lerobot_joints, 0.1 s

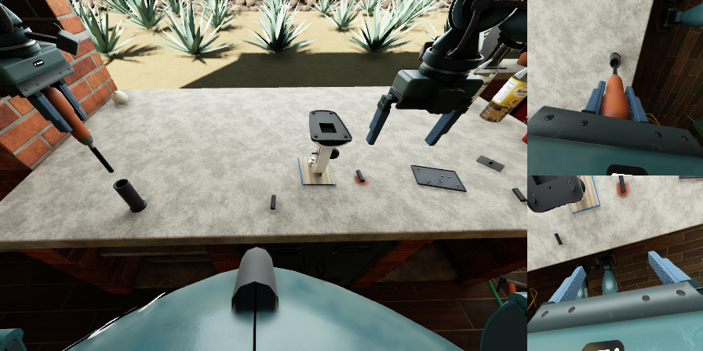R joints 121 59 -107 105 -72 95 47, 430 -291 286, 0 0 -100, -5 -100 0, 110. L joints 101 59 -80 84 -86 110 -70, 483 382 307, -1 -1 -100, -100 9 0, 34. Torso joints 359. Base. Camera 109 -2 527, 68 -2 -73, -3 -100 0
{"right_j1.pos": 120.9, "right_j2.pos": 59.0, "right_j3.pos": -107.1, "right_j4.pos": 104.7, "right_j5.pos": -72.4, "right_j6.pos": 95.5, "right_j7.pos": 47.3, "right_grip.pos": 100, "left_j1.pos": 101.1, "left_j2.pos": 59.5, "left_j3.pos": -80.0, "left_j4.pos": 83.8, "left_j5.pos": -85.8, "left_j6.pos": 110.1, "left_j7.pos": -69.7, "left_grip.pos": 31, "t1.pos": 358.9, "forward.pos": 0.0, "left.pos": 0.0, "turn_left.pos": 0.0}

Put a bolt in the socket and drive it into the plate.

{"right_j1.pos": 120.9, "right_j2.pos": 59.1, "right_j3.pos": -107.1, "right_j4.pos": 104.8, "right_j5.pos": -72.5, "right_j6.pos": 95.5, "right_j7.pos": 47.1, "right_grip.pos": 100, "left_j1.pos": 101.2, "left_j2.pos": 59.4, "left_j3.pos": -79.9, "left_j4.pos": 83.8, "left_j5.pos": -85.8, "left_j6.pos": 110.2, "left_j7.pos": -69.4, "left_grip.pos": 0, "t1.pos": 359.0, "forward.pos": 1.1, "left.pos": -3.3, "turn_left.pos": -0.2}
